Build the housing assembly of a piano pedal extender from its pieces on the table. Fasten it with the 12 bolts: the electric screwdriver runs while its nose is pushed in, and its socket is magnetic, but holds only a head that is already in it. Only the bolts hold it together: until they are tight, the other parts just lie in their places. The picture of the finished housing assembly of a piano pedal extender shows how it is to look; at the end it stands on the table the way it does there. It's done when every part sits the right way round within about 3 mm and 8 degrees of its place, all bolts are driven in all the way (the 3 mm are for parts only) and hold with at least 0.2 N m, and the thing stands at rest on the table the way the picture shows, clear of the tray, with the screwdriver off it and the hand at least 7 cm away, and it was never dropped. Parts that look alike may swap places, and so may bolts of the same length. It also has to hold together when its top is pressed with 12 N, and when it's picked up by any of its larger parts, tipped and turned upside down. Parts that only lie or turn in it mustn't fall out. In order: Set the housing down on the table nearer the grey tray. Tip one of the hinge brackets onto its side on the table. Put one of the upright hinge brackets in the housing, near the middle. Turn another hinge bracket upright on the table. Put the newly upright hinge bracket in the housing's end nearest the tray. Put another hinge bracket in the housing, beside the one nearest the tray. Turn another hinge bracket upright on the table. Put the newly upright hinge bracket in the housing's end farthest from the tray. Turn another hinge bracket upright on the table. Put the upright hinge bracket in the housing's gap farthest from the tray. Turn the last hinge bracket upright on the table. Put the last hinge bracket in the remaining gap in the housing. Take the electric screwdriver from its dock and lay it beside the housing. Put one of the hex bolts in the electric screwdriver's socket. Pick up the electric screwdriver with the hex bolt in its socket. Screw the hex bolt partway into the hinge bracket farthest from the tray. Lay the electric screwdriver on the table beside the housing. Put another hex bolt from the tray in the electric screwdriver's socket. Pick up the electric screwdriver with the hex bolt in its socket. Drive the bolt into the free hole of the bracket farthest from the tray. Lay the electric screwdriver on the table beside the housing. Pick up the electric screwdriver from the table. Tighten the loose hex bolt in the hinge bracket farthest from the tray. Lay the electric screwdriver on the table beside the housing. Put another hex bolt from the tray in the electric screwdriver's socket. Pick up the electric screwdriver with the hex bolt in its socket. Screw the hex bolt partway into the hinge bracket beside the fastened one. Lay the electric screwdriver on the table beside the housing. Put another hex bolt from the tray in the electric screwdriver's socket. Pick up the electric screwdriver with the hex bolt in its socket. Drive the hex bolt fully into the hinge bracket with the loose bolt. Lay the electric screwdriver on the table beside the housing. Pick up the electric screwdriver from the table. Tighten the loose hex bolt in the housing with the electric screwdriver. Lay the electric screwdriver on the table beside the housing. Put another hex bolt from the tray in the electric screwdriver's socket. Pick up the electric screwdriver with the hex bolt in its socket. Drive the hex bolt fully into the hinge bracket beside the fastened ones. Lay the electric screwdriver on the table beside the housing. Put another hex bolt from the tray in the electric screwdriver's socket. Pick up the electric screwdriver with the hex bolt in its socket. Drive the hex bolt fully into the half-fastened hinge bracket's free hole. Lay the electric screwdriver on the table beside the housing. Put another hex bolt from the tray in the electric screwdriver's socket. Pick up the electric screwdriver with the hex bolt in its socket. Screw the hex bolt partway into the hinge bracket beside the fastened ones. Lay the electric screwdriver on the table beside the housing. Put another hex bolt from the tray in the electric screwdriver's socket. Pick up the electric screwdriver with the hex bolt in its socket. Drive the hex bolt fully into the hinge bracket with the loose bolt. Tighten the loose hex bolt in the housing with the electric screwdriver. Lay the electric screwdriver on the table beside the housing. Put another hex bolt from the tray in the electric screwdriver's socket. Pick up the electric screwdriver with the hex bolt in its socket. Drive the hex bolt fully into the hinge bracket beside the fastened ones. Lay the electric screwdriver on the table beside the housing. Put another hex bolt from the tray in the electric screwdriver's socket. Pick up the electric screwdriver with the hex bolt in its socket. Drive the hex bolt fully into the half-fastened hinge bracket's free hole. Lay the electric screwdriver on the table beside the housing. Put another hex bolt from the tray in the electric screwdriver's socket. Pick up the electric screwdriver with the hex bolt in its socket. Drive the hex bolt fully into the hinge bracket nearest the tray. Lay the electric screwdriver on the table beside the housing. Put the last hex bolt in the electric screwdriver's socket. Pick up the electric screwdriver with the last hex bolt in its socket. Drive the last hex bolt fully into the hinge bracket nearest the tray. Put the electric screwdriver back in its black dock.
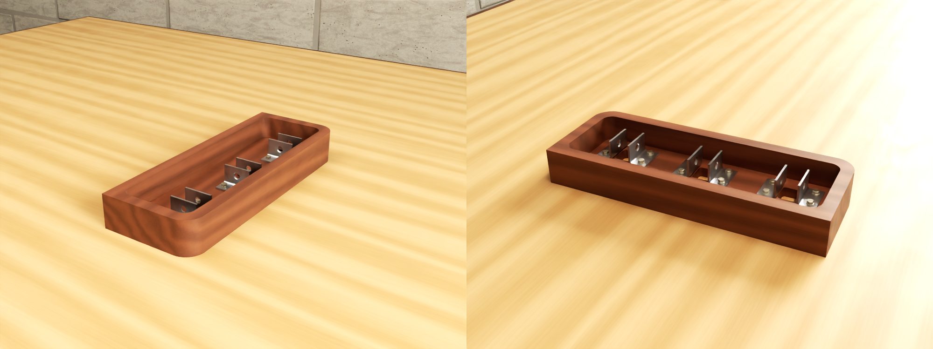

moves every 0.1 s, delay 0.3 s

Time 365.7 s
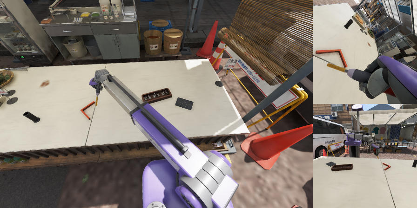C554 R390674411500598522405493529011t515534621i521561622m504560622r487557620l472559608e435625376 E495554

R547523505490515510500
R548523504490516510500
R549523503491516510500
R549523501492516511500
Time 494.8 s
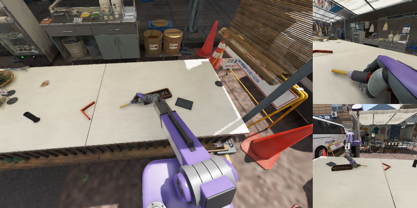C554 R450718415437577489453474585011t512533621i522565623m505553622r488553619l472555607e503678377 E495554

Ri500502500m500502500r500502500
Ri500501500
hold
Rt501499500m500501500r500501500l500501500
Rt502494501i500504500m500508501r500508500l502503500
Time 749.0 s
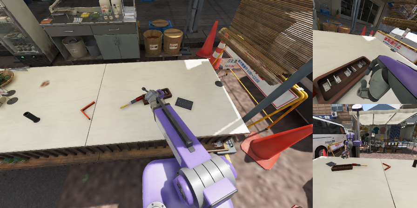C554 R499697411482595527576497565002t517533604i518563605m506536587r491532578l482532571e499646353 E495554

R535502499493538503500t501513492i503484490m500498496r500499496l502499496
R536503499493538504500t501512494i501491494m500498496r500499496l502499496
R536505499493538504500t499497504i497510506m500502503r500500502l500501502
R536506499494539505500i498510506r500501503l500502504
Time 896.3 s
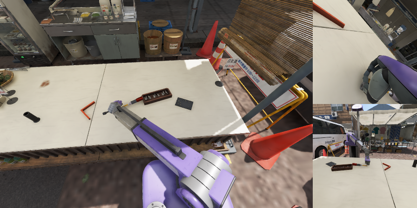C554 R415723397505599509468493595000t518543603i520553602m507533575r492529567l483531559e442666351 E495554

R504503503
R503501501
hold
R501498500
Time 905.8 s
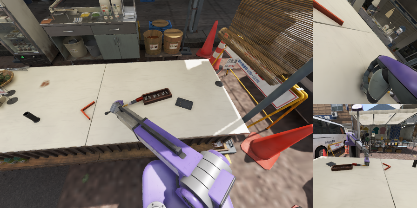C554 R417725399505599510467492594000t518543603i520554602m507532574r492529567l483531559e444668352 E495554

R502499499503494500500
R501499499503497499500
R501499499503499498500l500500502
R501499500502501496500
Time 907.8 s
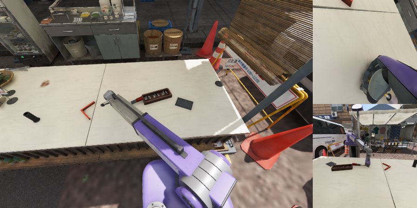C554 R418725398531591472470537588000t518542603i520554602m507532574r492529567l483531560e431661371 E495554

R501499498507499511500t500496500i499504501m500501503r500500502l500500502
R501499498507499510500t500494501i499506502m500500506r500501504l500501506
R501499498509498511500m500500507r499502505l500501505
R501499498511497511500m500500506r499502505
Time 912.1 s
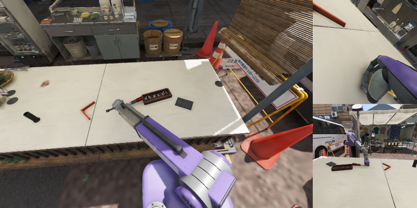C554 R416726399500600499463501593000t518543602i520554602m507532572r492528566l483530557e446667357 E495554

R500497496510506496500i500498499m500500499r500501498
R499497496511506496500t501503499
Rm500500501
Rt500502499l501500502
Ri500498499m500500502r499501500
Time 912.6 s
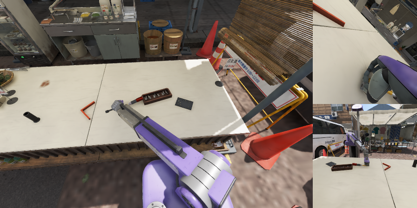C554 R416726399502600504466497594000t518543603i520554602m507533570r492528565l483531557e445668354 E495554

Rm500500502l501500503
Rm500500502
Rm500500502r499500500
R503499500l500500502
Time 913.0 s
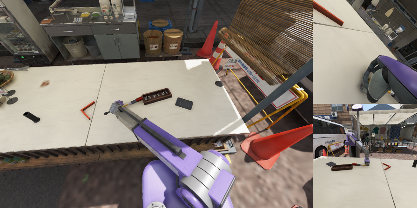C554 R416725398504599510469492595000t518543603i520554602m507533571r492529565l483531557e443668352 E495554

R504499500
R504499501t500501499m500500501r500500499
Rl501500502
R502499501500499500500
R501499501500497500500r500500499
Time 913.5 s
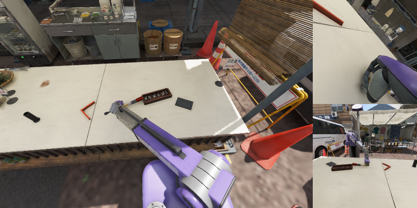C554 R417725398504599510468492595000t518543603i520554602m507533573r491529567l483531559e444668352 E495554

R501499500500495500500
R501499500500493500500r500500499
R502499500501492500500
R502499500503493500500
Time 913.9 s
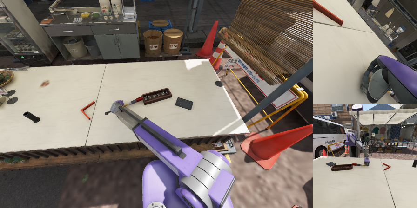C554 R417725399504599510467492594000t518543603i520554602m507532574r492529567l483531559e445668352 E495554

R502499499504495500500t500502499
R502499499503498499500
R502499499503500497500
R501499500501501495500
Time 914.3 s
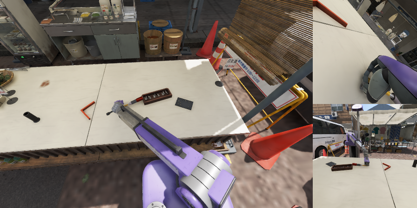C554 R417725399504599512458491591000t518543603i520554602m507532574r492529567l483531560e447669353 E495554

R501499500496502492500
R500499501491503491500
R500499501488504490500
R501499501487504491500
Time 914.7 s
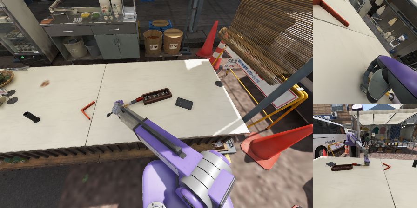C554 R418725399507599516457489590000t518543603i520554602m507532574r492529567l483531560e446669351 E495554

R501499501486504492500
R501499501486504493500
R500499501486504494500
R501499501486504494500
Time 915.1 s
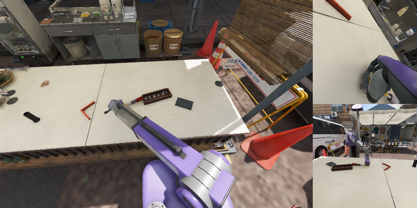C554 R418725399519598502460506592000t518543603i520554602m507532574r492529567l483531560e440665357 E495554

R501499501487503494500
R501499500489503495500
R501498500492502497500
R501498500498501500500t500501499i500499499r500500499
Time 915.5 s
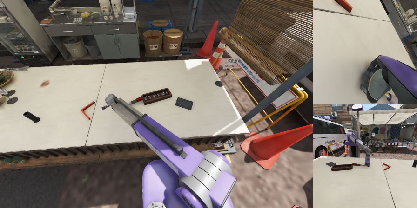C554 R418725399527595483466526590000t518543603i520554602m507532574r492529567l483531560e434662366 E495554

R501499499506499506500t500501500i500499500r500500499l500500501
R501499498511498511500t500499500i500501500r500500499l500500499
R501498498511498513500r499500500l500500499
R501499498508499512500t500498500i500502500r499500500l501500500
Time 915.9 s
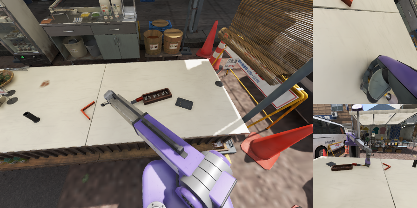C554 R418725398531591472470537588000t518543603i520554602m507532574r492529567l483531560e432661371 E495554

R501499498507499511500t500496501i499504501m500501503r500500503l500500502
R501499498507499510500t500494502i499505502m499502507r500500505l500499505
R501498498510498511500r500500505l500500506
R501499498511497511500t500496501m499502505r500500505l500501504
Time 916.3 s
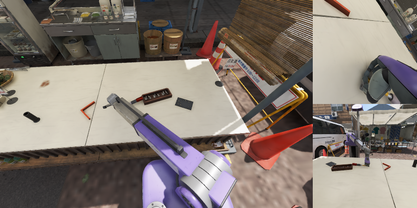C554 R418725398518597484464521591000t518542603i520555602m507533574r491529567l483531559e439662365 E495554

Rt500498499m500501503r500501503l500501503
Ri500501500m500501503r500501503l500501502
Rm500501503r500502504l500501506
Rm500501503
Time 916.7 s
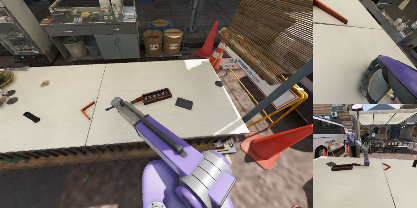C554 R418725398504600496460506592000t518536605i519560604m506534581r492529573l482531564e446665359 E495554

Rm500501503
hold
hold
Rm500500501
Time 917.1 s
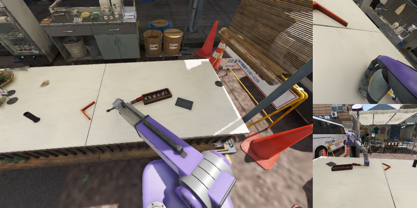C554 R417725398502600498459503591000t518535604i519561604m507536584r492531578l482532569e447666358 E495554

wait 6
R501497500
R501493500
R503487500501500501500
R505481501501500503500
R511476502
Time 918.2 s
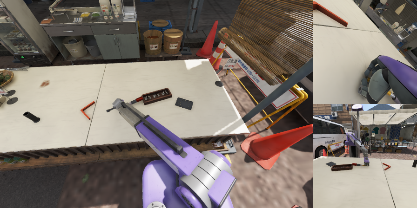C554 R417725398502600498459503591000t518535604i519561604m507536587r492531579l482532570e447666358 E495554

R518473503
R523474504
R524477505
R521483505
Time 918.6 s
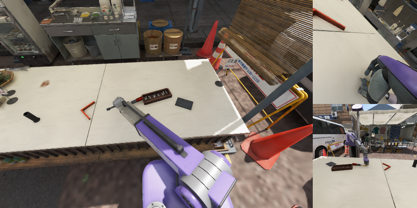C554 R419719399500600499459501591000t518535604i519561604m507536587r492531579l482532570e450661357 E495554

R517488504
R510493503
R505497501
hold
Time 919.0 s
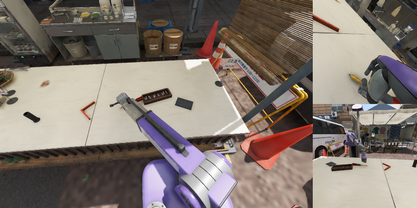C554 R427710401499600499459501591000t518535604i519561604m507536587r492531579l482532570e458653358 E495554

hold
hold
hold
hold
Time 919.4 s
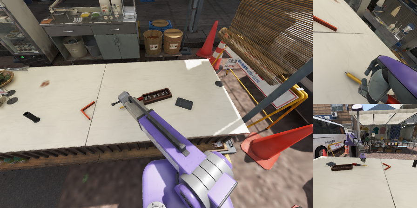C554 R430709401499600499459501591000t518535604i519561604m507536587r492531579l482532570e460652359 E495554

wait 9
Rt500497503i499504505m499502503
Rt500486512i498516514m499509515r499502511l500501503
Rt501472517i498531516m497535533r497519533l497510521
Rt499465515i502536509m496556533r495549542l492536534
Rt497468507i504525502m497557520r496565530l488558527
Rt497479502m501533506r499551512l492558509
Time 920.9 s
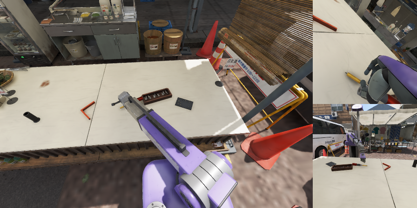C554 R430709401499600499459501591012t518528611i517570614m506541596r491532584l482532572e460652359 E495554

Ri502506499m502518500r501531498l497533498
Ri501503499r501514497l501515495
Rl501506497
Rm500502499l500505497
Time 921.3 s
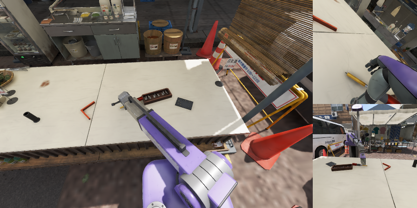C554 R430709401499600499459501591093t516492622i520601620m503598623r487595622l471591603e460652359 E495554

R503498500501499501500t500502500i500499501m500499500r500499500l500499500
R510495504501497506500t500505500i500496502m500496500r500495500l500495502
R518491507501495511500t500509500i500492503m500492500r500491500l500493504
R523491510500494516500t499510500i500491503m500490500r500490500
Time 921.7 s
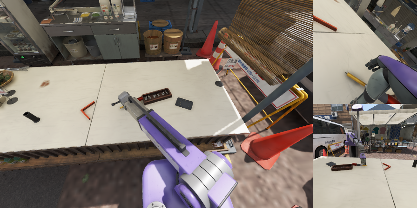C554 R430709401499600499459501591093t515490622i521603619m504604623r488605620l472600599e460652359 E495554

R524493510500493519500t500510499i500490502m500489499r500489500
R525497510500492520500t500510500i500490502m500489500r500490500l501496502
R525498511500492521500t500511500i500490501m500489500r500490500l501494502
R525500511499492521500t500509500i500492501m500495500r500497500l501491503
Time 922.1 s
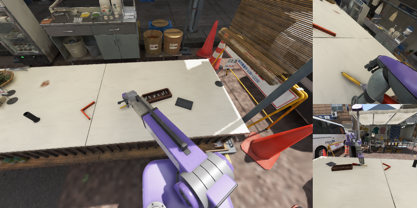C554 R435707404485599499454494588081t515500622i521595622m504596623r488595620l472594603e470652361 E495554

R525500511498493520500m500495500r500497500l500497501
R525501511498493518500t500498500i500499500m500499500r500497500l500497501
R523501510499494515500t500508499i500494500m500495499l500498501
R516501506499496510500t501523496i500486499m500491499
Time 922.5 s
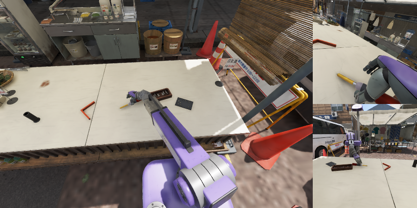C554 R443706408459591496448481583058t515511622i521584623m504585623r488586620l472586605e488658366 E495554

Rt502531493i500482498m500489498
Rt502521494i500488498m500494499
Rt499483503i500511501m500506501
Rt498475505i500516501
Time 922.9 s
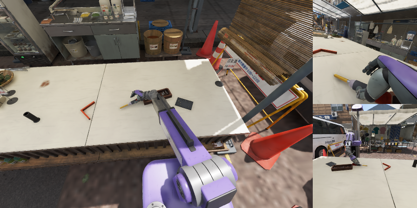C554 R449706411445583491446473580036t516525621i521574623m504578622r488583620l472584606e501665373 E495554

R501498500
hold
hold
hold
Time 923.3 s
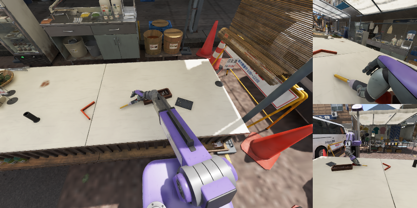C554 R449706411445583491446473580047t515518622i521580623m504580623r488583620l472584606e502665373 E495554

hold
hold
hold
hold
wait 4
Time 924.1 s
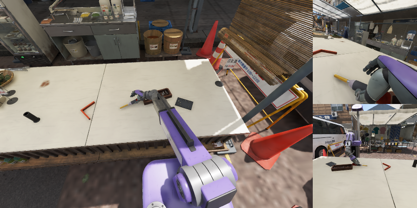C554 R449706411445583491446473580054t515513622i521582623m504582623r488583620l472584606e502665373 E495554

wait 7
R501500499
R503505499
R506512499500501500500
R505517501
R501519503
R498517504
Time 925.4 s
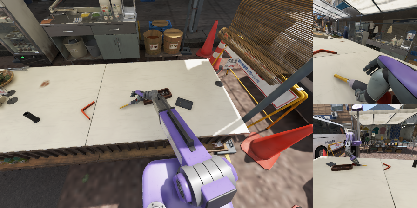C554 R450707411445583491446473580054t515513622i521582623m504582623r488583620l472584606e502665373 E495554

R498515503
R499511502
R500507501t500501500i500497500m500498500r500499500l500499500
R500503501t500504500i500494500m500495500r500496500l500496501
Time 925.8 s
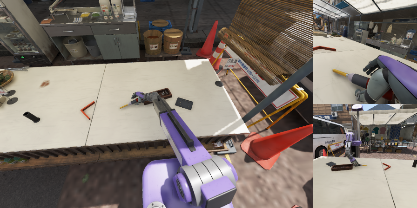C554 R450713412444583491447473580054t515513622i521582623m504582623r488583620l472584606e502671374 E495554

Rr500495500
Rm500496500l500498500
Rt500502500r500497499l500498500
hold
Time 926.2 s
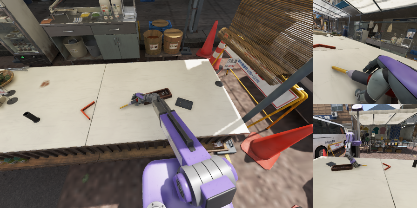C554 R450717413445583491447473580051t515514622i521580623m504580623r488582620l472582606e501675375 E495554

Rt500498500r500499500
Rt500503500i500497500m500499500
Rt501508499i500494500m500496500r500494500l500494501
R501499499t501513497i500492499m500495499
Rt501514497i500491499m500494499
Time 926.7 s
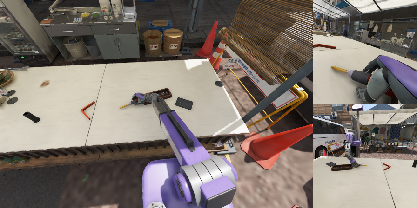C554 R450717413445583491447473580044t515518622i521576623m504576623r488577619l472579607e501675375 E495554

Rt500511497i500492499m500494499
Rm500495499r500494500l500494500
Rt500507499i500495500m500496500r500493500l500493500
Rm500496500r500493500l500493500
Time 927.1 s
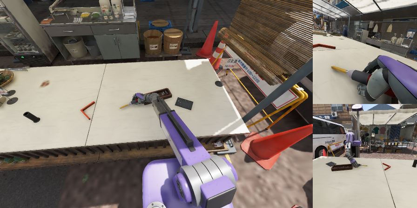C554 R450717413445583491447473580027t516528620i521568622m504571622r488571619l472573608e501675375 E495554

Rt501508498i500494499
Rt501509498i500492499m500496500r500496500l500496500
Rt501510497
Ri500492498r500497500l500497500
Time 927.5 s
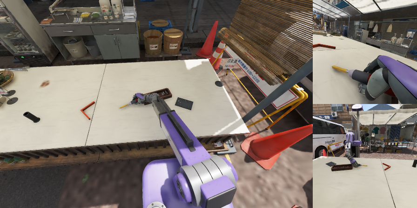C554 R450717413445583491447473580021t516530620i521566623m504565622r488565619l472567608e501675375 E495554

Rt501511497i499490498m500497500r500497500l500497500
Rt501512497
hold
Ri500490498m500498499r500498500l500498500
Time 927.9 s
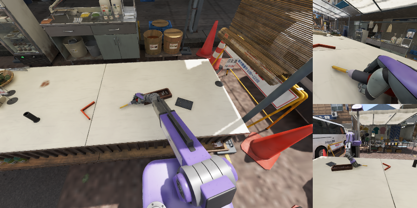C554 R450717413444583491447473581018t516531620i521565623m504562622r488561619l472563608e501675375 E495554

Rt501513496i500489498
hold
Rm500499500r500499500
Rm500499500l501499500
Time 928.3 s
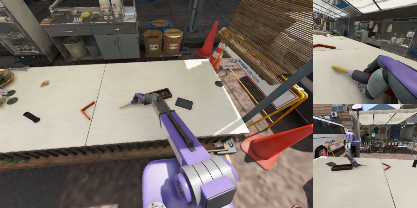C554 R450717413444583491447473580016t515531621i521565623m504559621r488558619l472560608e501675375 E495554

Ri500489498
hold
Rt502514496
hold
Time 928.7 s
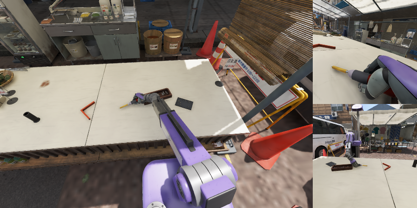C554 R450717413444583491447473581015t515531621i521565623m504557621r488557619l472559608e501675375 E495554

hold
hold
hold
hold
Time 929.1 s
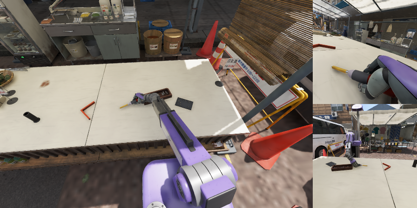C554 R450717413444583491447473581015t515531621i521564623m504557621r488557619l473558608e501675375 E495554

hold
R500494500
R500483500
R502469503501498497500
R509456507503496493500t504515495
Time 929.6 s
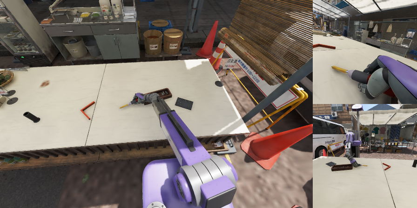C554 R450717413444583491447473581015t515531621i521564623m504557621r488557619l473558608e501675375 E495554

R515453513505493489500t505515495
R519455517507492486500
R518461519508491484500
R518465519509490484500
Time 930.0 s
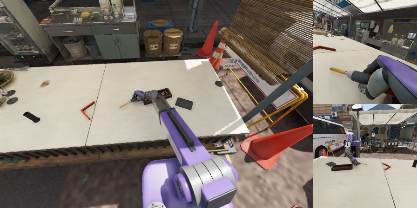C554 R451708414448585491444474579015t513530622i522564623m504557621r488557619l473558608e502665376 E495554

R515469517509490484500
R514471514510490484500
R511473511510490485500
R510475509511490485500
